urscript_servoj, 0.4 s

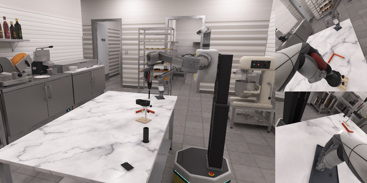R joints 35 66 -60 80 117 -65 -102, 494 -442 766, 0 0 -100, -24 97 0, 0, tips 19 44 121, 20 57 122, 7 48 69, -11 46 61. L joints 25 90 -16 133 103 -58 -11, 487 317 1122, 1 0 -100, -50 87 -1, 28, tips 16 -32 133, 24 -78 135, 6 -76 135, -11 -72 131. Torso joints 796. Base. Camera 144 1842 1424, 27 -93 -24, -96 -28 0
servoj([0.6143, 1.1576, -1.0504, 1.3946, 2.0473, -1.1412, -1.7803]) # right
rq_move(255) # right
set_thumb([0.019, 0.044, 0.121]) # right
set_index([0.020, 0.057, 0.122]) # right
set_middle([0.007, 0.048, 0.069]) # right
set_ring([-0.011, 0.046, 0.061]) # right
servoj([0.4434, 1.5637, -0.2735, 2.3163, 1.8010, -1.0202, -0.1916]) # left
rq_move(185) # left
set_thumb([0.016, -0.032, 0.133]) # left
set_index([0.024, -0.078, 0.135]) # left
set_middle([0.006, -0.076, 0.135]) # left
set_ring([-0.011, -0.072, 0.131]) # left
set_torso([0.796])
set_base([0.000, 0.000, 0.0000])

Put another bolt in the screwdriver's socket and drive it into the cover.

servoj([0.6122, 1.1592, -1.0494, 1.3982, 2.0468, -1.1371, -1.7810]) # right
set_thumb([0.019, 0.047, 0.120]) # right
set_index([0.021, 0.054, 0.121]) # right
set_ring([-0.011, 0.046, 0.062]) # right
servoj([0.4442, 1.5657, -0.2714, 2.3180, 1.8029, -1.0203, -0.1896]) # left
rq_move(222) # left
set_thumb([0.021, -0.070, 0.115]) # left
set_index([0.022, -0.047, 0.124]) # left
set_middle([0.007, -0.064, 0.131]) # left
set_base([0.000, 0.000, -0.0005])
